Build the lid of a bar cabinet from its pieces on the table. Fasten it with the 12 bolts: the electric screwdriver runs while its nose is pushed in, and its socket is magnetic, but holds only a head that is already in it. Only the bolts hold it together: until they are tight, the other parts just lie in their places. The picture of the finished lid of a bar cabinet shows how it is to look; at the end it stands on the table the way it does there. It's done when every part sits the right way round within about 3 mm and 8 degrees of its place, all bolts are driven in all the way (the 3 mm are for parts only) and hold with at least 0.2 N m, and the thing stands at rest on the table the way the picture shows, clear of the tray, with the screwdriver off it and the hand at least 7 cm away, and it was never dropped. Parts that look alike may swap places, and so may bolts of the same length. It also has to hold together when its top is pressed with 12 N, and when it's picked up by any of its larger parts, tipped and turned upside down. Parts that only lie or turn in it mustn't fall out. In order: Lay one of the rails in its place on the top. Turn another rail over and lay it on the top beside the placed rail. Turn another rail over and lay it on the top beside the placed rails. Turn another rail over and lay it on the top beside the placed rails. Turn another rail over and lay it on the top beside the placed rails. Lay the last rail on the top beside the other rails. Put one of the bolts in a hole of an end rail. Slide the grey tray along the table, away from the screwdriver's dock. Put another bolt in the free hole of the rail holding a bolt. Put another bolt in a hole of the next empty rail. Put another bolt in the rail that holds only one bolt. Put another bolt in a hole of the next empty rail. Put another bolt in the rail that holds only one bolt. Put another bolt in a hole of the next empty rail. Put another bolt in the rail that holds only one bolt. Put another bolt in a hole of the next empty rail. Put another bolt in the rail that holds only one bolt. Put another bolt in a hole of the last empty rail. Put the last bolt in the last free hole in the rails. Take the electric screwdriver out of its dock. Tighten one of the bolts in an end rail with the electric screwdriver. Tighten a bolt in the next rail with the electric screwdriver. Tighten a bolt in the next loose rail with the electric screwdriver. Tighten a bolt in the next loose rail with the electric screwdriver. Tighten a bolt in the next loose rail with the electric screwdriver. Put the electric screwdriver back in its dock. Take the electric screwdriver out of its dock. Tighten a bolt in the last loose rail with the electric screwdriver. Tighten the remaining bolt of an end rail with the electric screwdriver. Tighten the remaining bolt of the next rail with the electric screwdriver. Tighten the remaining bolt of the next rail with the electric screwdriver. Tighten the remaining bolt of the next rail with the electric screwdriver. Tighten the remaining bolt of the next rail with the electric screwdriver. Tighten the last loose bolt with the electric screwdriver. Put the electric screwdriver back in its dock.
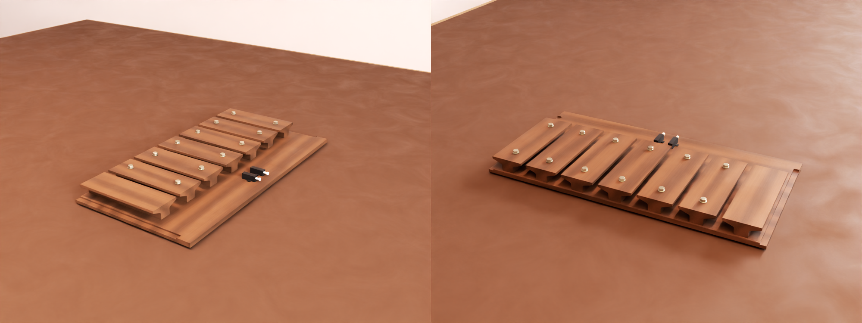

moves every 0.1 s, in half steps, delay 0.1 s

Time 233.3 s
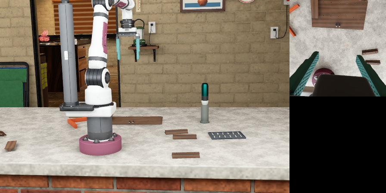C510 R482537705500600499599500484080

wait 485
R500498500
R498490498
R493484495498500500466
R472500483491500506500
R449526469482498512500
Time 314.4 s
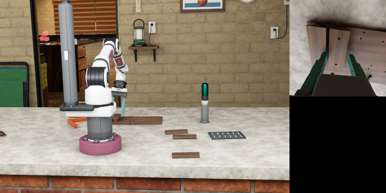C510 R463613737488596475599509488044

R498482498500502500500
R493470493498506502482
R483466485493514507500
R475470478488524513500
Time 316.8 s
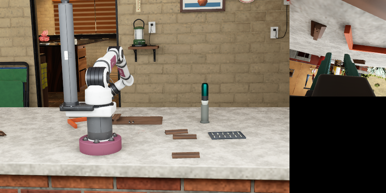C510 R419602747414551495510507401026

R442510558487532515500
R446512556489530514500
R456518547490524510500
R468524533495516507500
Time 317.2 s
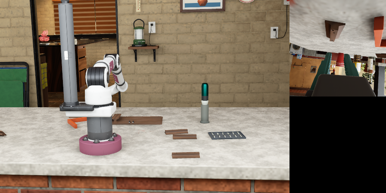C510 R408605758410543507491497400026

R485524517499510504500
R497520507
hold
R500504502
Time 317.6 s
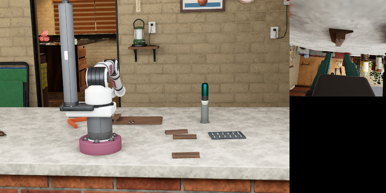C510 R406609760410541510487496401026

hold
hold
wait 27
R500504500
R500512500
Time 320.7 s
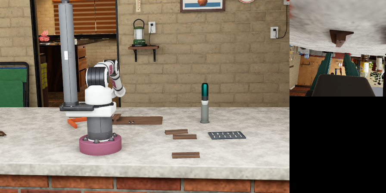C510 R406609760410541511486496401026

R500516500
R500516500
R500514500
R500512500
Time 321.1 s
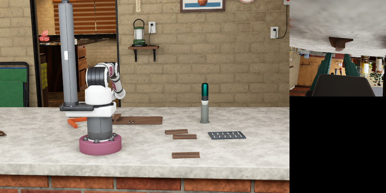C510 R406612760410541511487496401026

R500512500
R502510500
R502506500
R500504500
